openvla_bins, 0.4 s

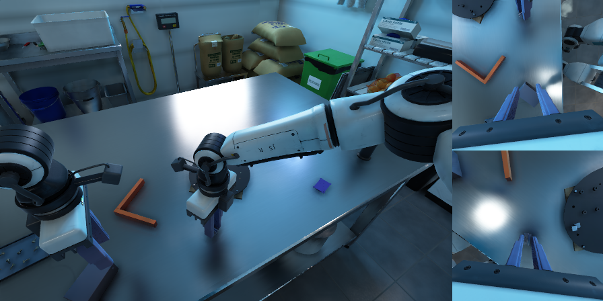R -35 205 559, -5 77 63, 53 -52 67, 22. L -248 200 424, 0 75 67, 50 58 -65, 46. Base. Head 0 41. Camera 1309, 0 -75 -66

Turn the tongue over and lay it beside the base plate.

128 134 133 128 128 128 1 128 128 128 128 128 128 91 128 128 128 128 128
